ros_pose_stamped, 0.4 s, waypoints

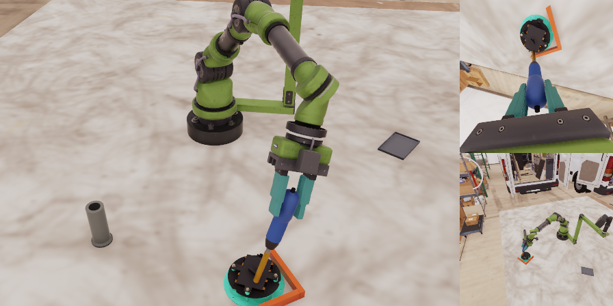R 568 223 221, 45 -15 -88, -27 92 -30, 35. Camera 1184 208 787, -80 -11 -59, -13 99 0
pose: {position: {x: 0.5678, y: 0.2234, z: 0.2214}, orientation: {x: -0.168, y: 0.955, z: -0.118, w: 0.214}}
gripper: {position: 0.0347}

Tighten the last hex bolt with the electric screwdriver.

pose: {position: {x: 0.5703, y: 0.2193, z: 0.2312}, orientation: {x: -0.155, y: 0.973, z: -0.026, w: 0.168}}
gripper: {position: 0.0000}
